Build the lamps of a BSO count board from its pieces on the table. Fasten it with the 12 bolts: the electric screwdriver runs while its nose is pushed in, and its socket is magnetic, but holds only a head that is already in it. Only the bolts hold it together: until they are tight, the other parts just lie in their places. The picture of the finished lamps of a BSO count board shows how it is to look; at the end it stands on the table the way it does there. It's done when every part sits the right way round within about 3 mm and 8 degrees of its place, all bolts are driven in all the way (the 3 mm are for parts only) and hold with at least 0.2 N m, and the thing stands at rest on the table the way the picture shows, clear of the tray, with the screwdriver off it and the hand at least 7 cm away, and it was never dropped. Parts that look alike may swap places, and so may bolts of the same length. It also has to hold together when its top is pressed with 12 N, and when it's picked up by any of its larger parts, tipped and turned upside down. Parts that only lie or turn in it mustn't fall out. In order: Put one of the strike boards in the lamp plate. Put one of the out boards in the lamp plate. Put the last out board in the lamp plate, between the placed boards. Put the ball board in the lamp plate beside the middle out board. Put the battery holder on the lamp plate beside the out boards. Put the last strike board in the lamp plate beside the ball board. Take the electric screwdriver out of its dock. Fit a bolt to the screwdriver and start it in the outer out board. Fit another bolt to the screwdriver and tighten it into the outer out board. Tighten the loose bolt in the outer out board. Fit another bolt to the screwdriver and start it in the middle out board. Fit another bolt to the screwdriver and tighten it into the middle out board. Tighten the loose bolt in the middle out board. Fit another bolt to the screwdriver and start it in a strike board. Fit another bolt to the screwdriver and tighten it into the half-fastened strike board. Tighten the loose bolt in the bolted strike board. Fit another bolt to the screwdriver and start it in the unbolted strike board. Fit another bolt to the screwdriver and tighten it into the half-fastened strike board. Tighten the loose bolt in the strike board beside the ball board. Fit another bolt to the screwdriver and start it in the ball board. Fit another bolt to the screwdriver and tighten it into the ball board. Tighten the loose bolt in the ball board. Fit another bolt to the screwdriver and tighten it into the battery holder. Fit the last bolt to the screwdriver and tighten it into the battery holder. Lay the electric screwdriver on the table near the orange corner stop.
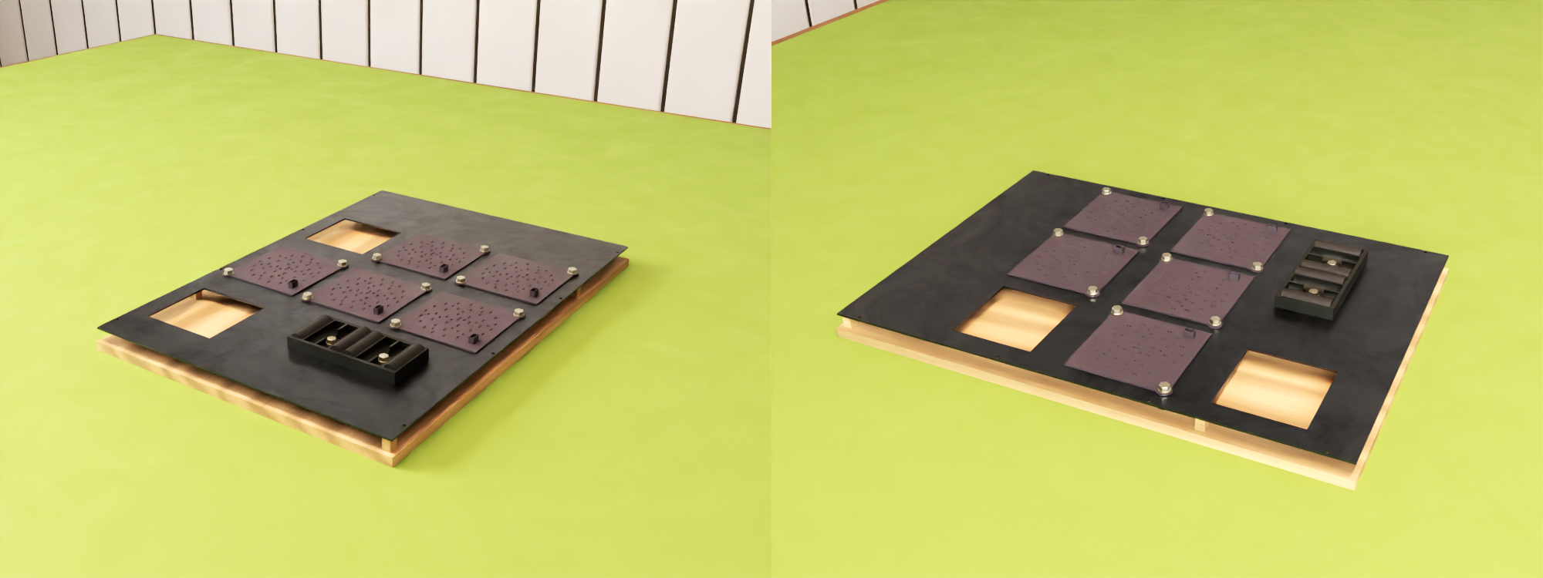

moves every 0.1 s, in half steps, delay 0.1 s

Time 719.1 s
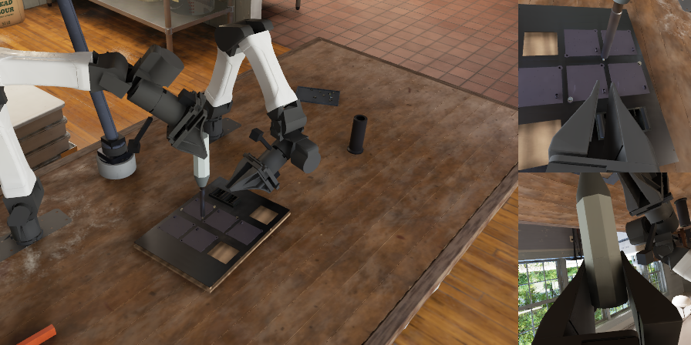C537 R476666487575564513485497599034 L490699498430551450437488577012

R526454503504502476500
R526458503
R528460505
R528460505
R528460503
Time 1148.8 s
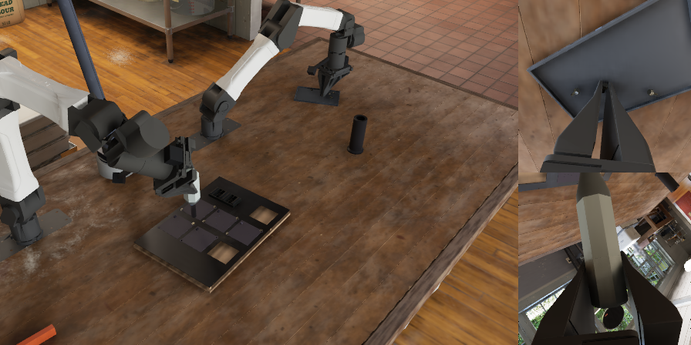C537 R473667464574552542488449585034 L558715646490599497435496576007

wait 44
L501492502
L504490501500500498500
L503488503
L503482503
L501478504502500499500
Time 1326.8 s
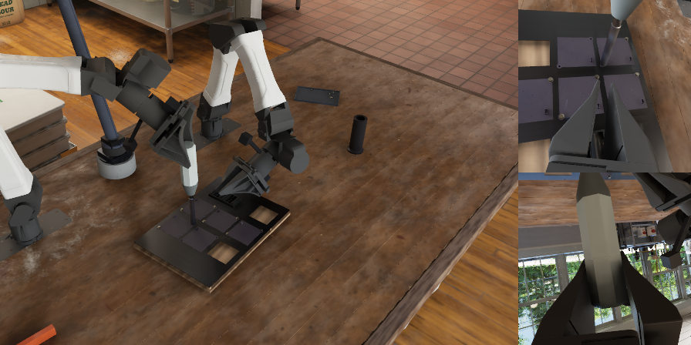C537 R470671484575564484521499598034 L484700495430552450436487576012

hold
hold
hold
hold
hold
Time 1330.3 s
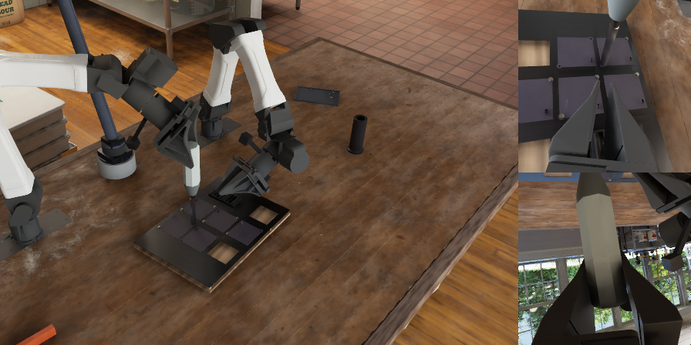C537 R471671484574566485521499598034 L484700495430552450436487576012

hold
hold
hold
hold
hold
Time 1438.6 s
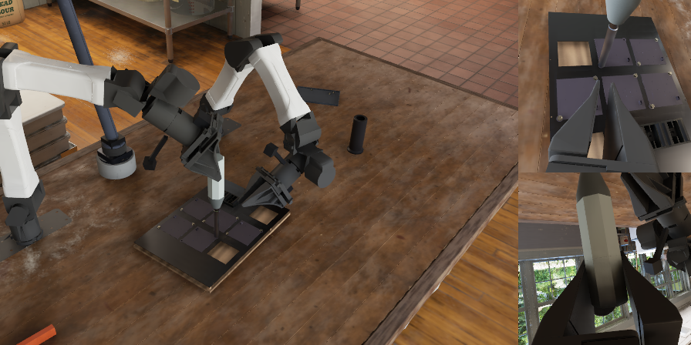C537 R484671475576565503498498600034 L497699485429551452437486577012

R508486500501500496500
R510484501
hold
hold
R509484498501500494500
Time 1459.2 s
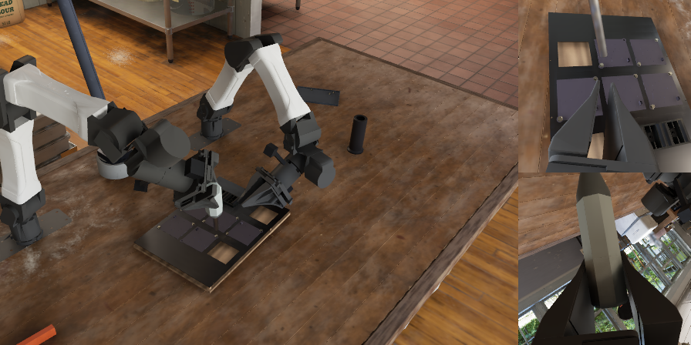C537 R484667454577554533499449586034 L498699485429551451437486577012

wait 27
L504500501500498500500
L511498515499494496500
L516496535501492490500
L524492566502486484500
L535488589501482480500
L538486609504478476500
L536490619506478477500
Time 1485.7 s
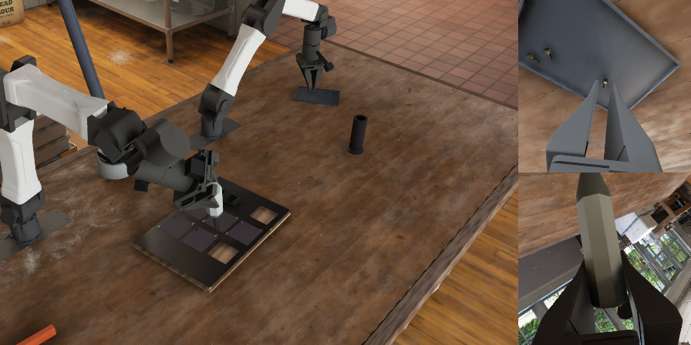C537 R484667453578554533498449586034 L549713651491599495404489473015

L500488515504490499503
L501488511502494499495
L500490508502496499500
hold
hold
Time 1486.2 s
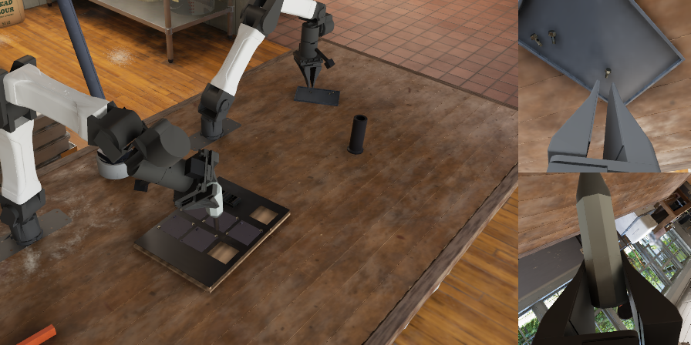C537 R484667453578554533498449586034 L549712652491599495406490467013

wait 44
L499494504
L500500502
L500504500500496500500
L498508500
L496510499500494500500
L496514501500494500500
L496514499500492500500
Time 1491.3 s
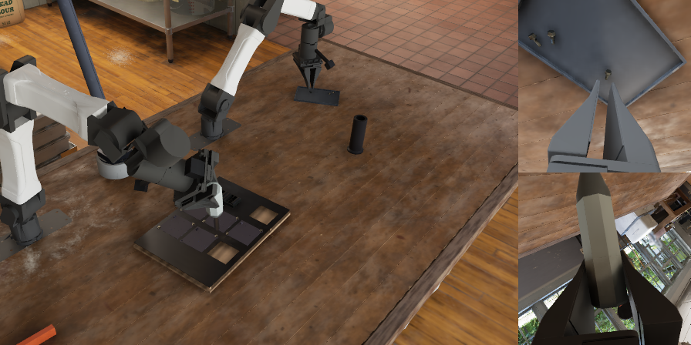C537 R484667453578554533498449586034 L549714652491599495407490465013

L498512501
L497512503500492500500
L497508503
L497508503
hold
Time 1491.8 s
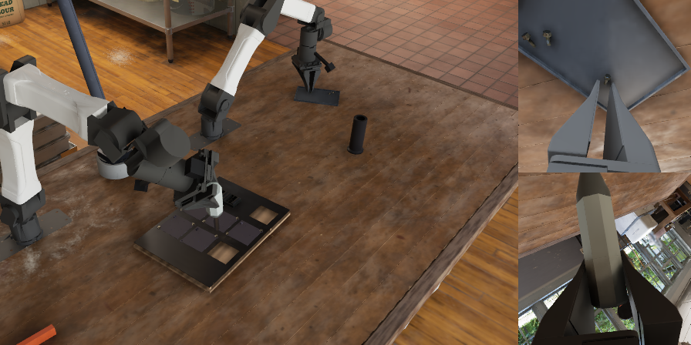C537 R484667453578554533498449586034 L548716652491599495408490463013

hold
hold
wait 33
L498504501500496500497
hold
L500504502500498500497
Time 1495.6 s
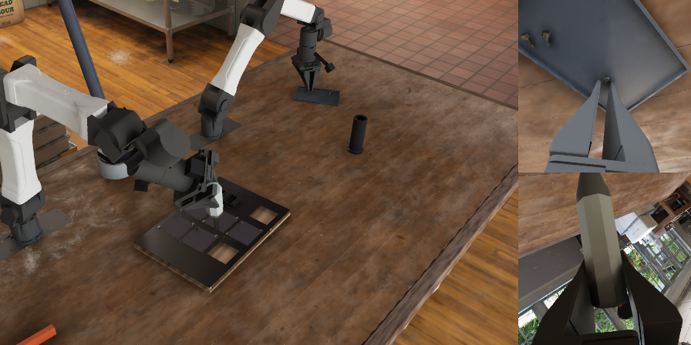C537 R485667453578554533498449586034 L548716652491599495408490462009

hold
L500504502500498500497
hold
hold
hold
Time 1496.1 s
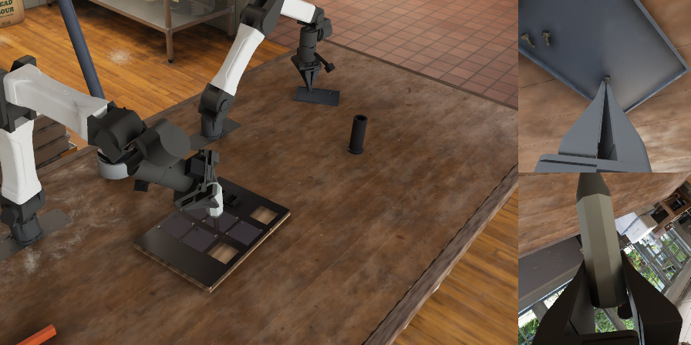C537 R485667453578554533498449586034 L548716652491599495408490462002

hold
L500504502500498500506
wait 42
R511450507498494483500 L500500502498500500500
R510436509495494480500 L500492502496502499500
R510420517489494479500 L504474493492506498500
R509400531486492474500 L509450480491512494500
R508386556483490471500 L509444457485518492500
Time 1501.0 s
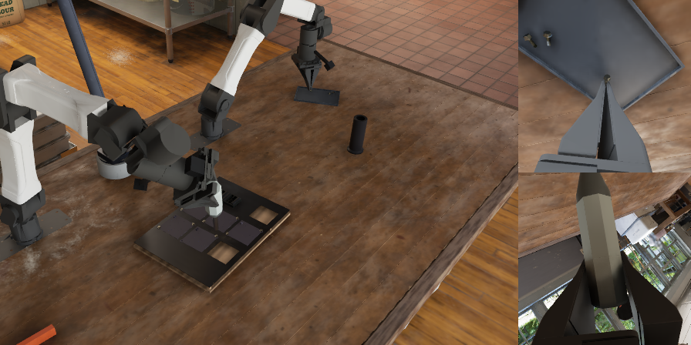C537 R484665455577555533497452587034 L549712651492599492407490466002

R506382580481490468500 L502450428481522493500
R507384601480490466500 L500454401477528494500
R507386611480490464500 L501456385475530494500
R507392617483490461500 L495460375473530493500
R507402619486492459500 L489466373470528495500
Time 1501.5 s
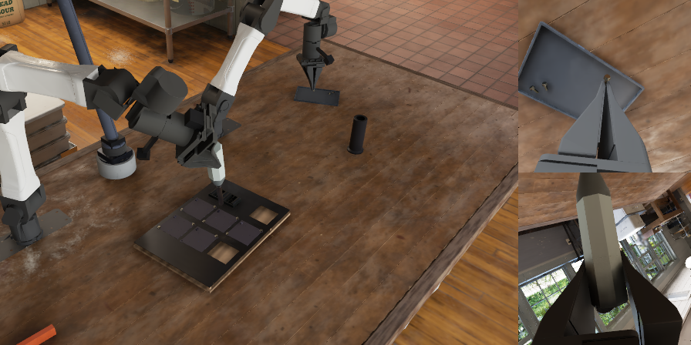C537 R484653474581551531487464592034 L549705632493597476402489485002

R507408619488492460500 L483468372472528497500
R506408621490492458500 L480470369471526499500
R506404623495494453500 L473472371471526499500
R506402623500494451500 L464474373471526499500
R507406617504494452500 L458476380473526501500
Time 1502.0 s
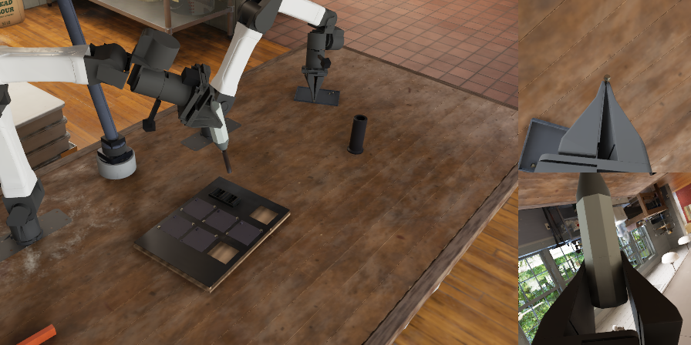C537 R483648499585543532478474594034 L546700605488590458401489505002

R511412602506496452500 L454478381472526503500
R516428583 L452480380472526503500
R522448559509498465500 L452482380472526503500
R525456539 L450482382472524503500
R528454526 L443486384472524505500
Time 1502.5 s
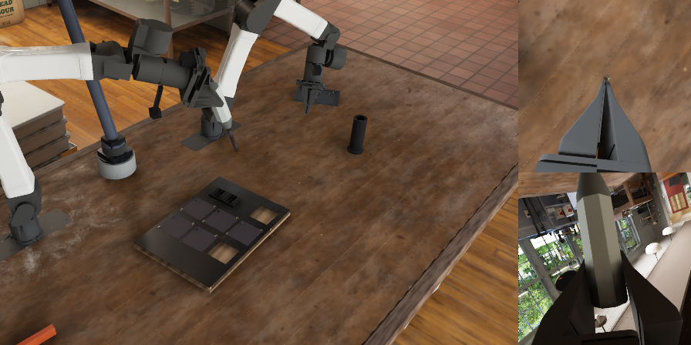C537 R484649515587535534473477593034 L537698581477580445404490525002

R527450515 L436488389474524506500
L430490393474524506500
L428490395475524508500
L427492399475522510500
L424496400476520512500
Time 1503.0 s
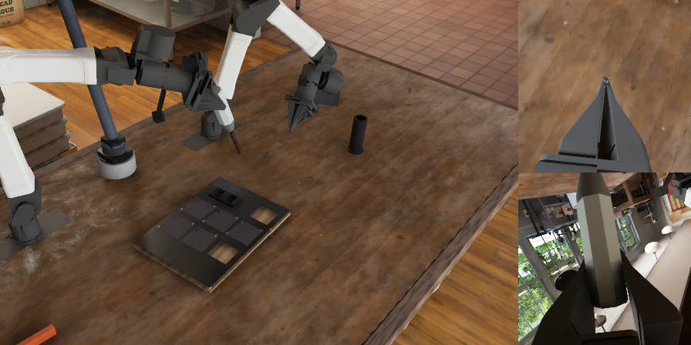C537 R484651516587535534473477593034 L524696558462567436410490543002

L422498402476520512500
L417502405478520515500
L414506408477520517500
L415506412479520519500
L419506420482518520500
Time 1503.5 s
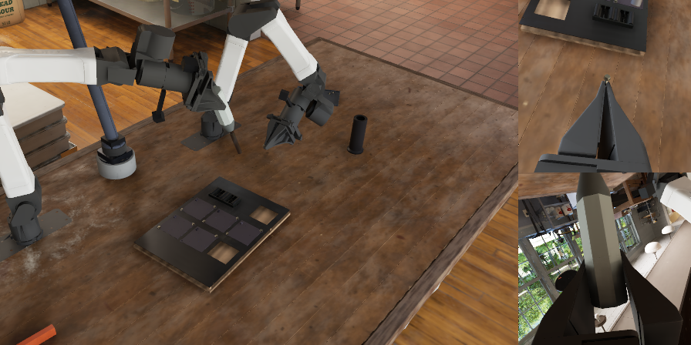C537 R484651516587535534473477593034 L507697538445551433419489558002

L429508430487514519500
L445508449490510516500
L463506466493506511500
hold
hold
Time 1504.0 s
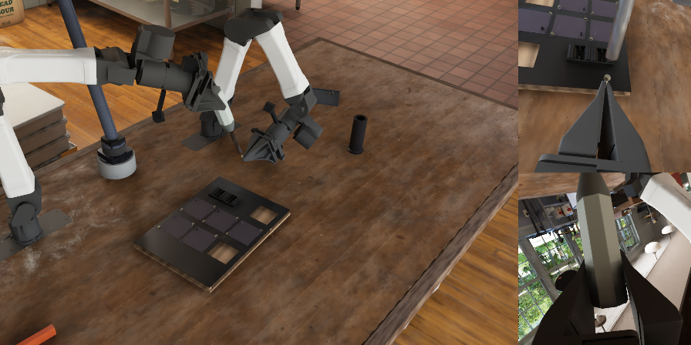C537 R484651516587535534473477593034 L496698528436541435425487565002

L497502497501500504500
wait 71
R519426507 L499498498
R517418506509500471500 L499494498499498504500
R515416506 L499490496497498505500
L498484493496498509500
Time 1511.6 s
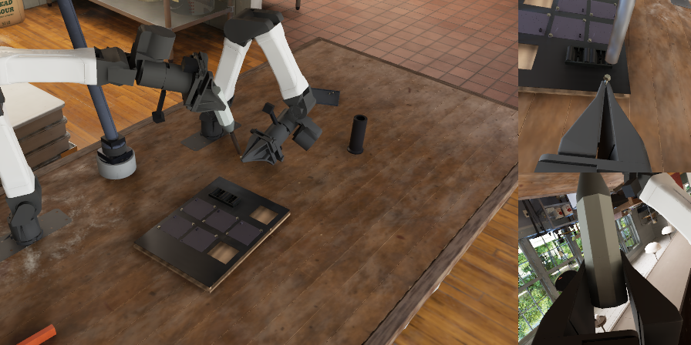C537 R484651515587535534473477593034 L496698528436540435425487565002

L498482493495498511500
L498482493495496511500
L498482491496496509500
L498484493496498507500
L498486493
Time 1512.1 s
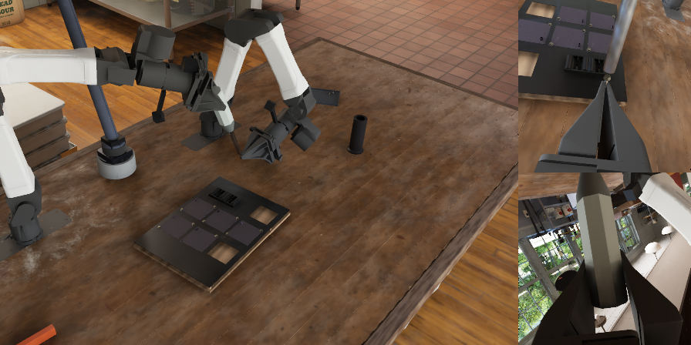C537 R484651516587535534473477593034 L496695527435535432425484564002

R515418506 L497490495500502500500
R515420506 L498492493501502494500
R515424508509500473500 L498490493505504489500
R515430508508500475500 L499486496506504483500
R513434507508498477500 L497484497509504482500
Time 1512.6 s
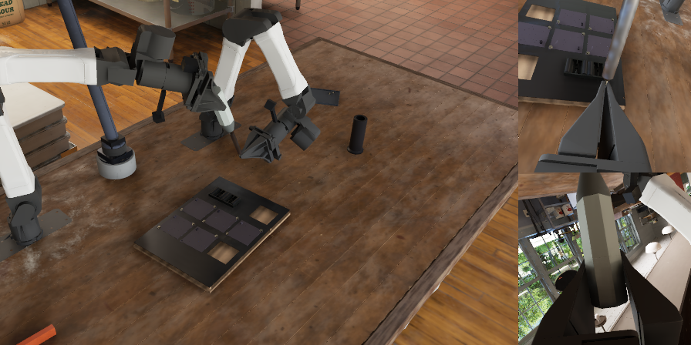C537 R484651516587535534473477594034 L495694526435538434425484564002

R512440509507498479500 L497482497509502482500
R510444511 L497482497508500485500
R510444509 L497484497506500491500
R511442507 L497484497503500497500
R511440507 L497488497500500498500
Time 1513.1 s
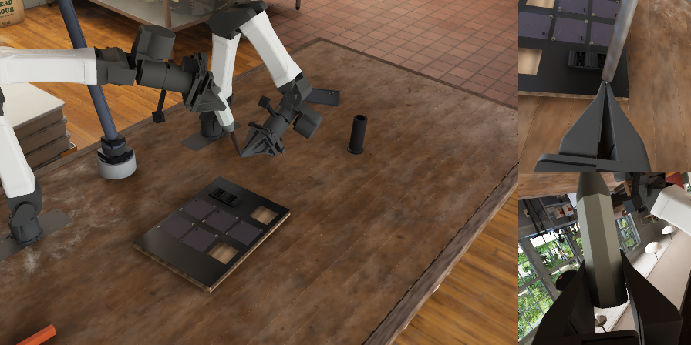C537 R484651515587535534473477593034 L495694527439551439425488565001

R510438509508498477500 L497490497
hold
L499492496498500500500
hold
R511438507
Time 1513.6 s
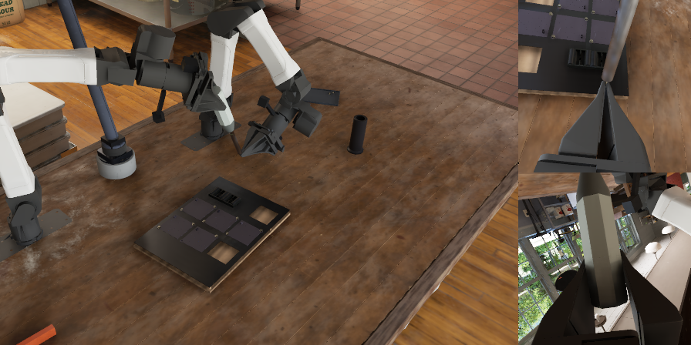C537 R484651516587535534473477593034 L495694527439552440425488565001

hold
hold
hold
hold
hold
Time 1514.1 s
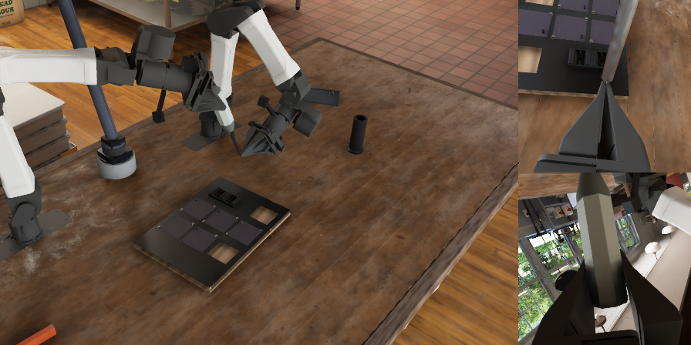C537 R484651516587535534473477593034 L495694527439552440425488565002

hold
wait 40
R511436507 L499492496498500500514
R513434505 L499492496498500501510
R513432505508500475500 L501492496
R515428508 L500494498
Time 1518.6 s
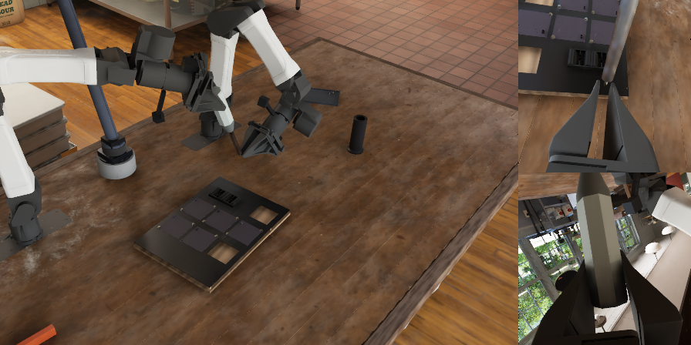C537 R484652516587535534473477593034 L495694527439552440425488565012

R515424506509500473500 L504496501500500500500
R516422504509500471500 L507498504
R514414503 L511498507
R510404501508500469500 L513496507502502500500
R506396491 L510494494502504499500
R500392475504504470500 L499494465502510499500
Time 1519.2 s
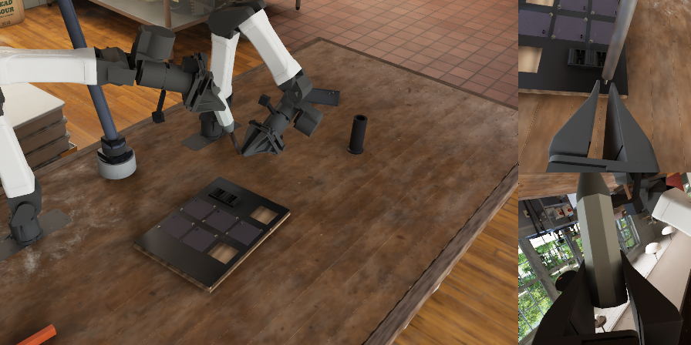C537 R484652515587535534473477594034 L496693528439551440425487565012

R492390452501508473500 L488496435500514498500
R481394429496514476500 L472500406500520498500
R474406409490518481500 L465504388500520498500
R465426396486520488500 L458508380500522500500
R462446389485520494500 L456516375500522502500
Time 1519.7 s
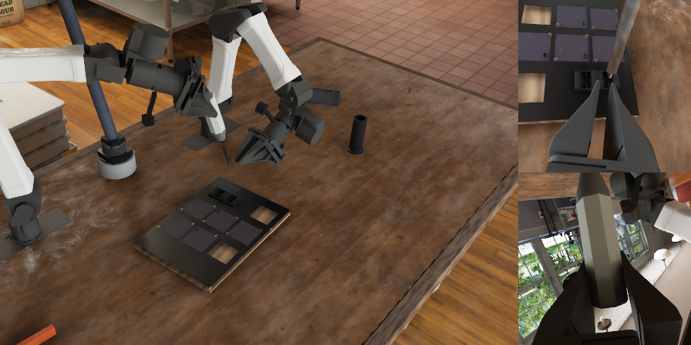C537 R479651502587543524481483597034 L492693513433554448434488574012

R462462389486518497500 L454524373499522504500
R466470390486518497500 L454530375499522506500
R471476396487516495500 L455530383500520506500
R476486407487514493500 L462528399502518507500
R484496426489512493500 L472522423500514506500
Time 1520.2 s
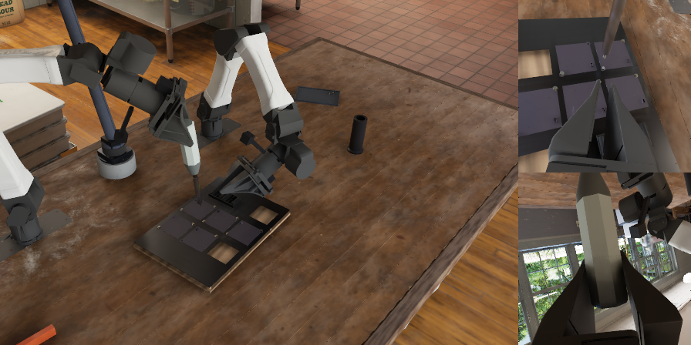C537 R468656478582557507496493600034 L483697488424552460447487584012

R496496451492510492500 L482516448
R512490478 L489510470499504504500
R519480497496504483500
R523474500
R525466500497502479500
